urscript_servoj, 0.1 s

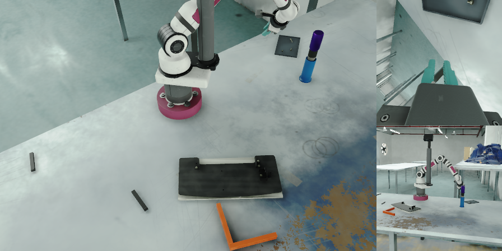R joints -125 46 95 45 57 -22, -392 291 94, -61 -27 -75, 79 -17 -58, 15. Camera 812 264 857, -63 -18 -76, -21 98 -6
servoj([-2.1735, 0.8078, 1.6620, 0.7797, 0.9981, -0.3852])
rq_move(207)

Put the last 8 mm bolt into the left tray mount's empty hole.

servoj([-2.1258, 0.8352, 1.7388, 1.0039, 1.0193, -0.3170])
